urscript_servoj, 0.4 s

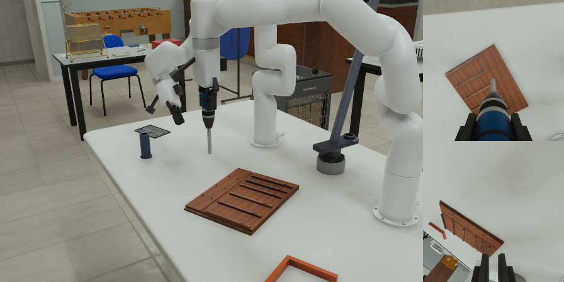R joints 32 5 -61 128 38 80 -7, 432 -381 172, -5 66 -75, -66 -59 -47, 10. L joints 33 16 8 77 -2 87 36, 492 -19 346, 0 0 -100, -8 -100 0, 37. Camera 1018 978 688, -44 -81 -39, -88 48 -3
servoj([0.5603, 0.0897, -1.0672, 2.2279, 0.6660, 1.3962, -0.1264]) # right
rq_move(227) # right
servoj([0.5684, 0.2852, 0.1402, 1.3425, -0.0402, 1.5147, 0.6227]) # left
rq_move(148) # left

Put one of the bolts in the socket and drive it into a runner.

servoj([0.5194, 0.1474, -1.1533, 2.1772, 0.5397, 1.3468, -0.4373]) # right
servoj([0.5753, 0.2900, 0.1329, 1.3154, -0.0385, 1.5367, 0.7000]) # left
rq_move(176) # left
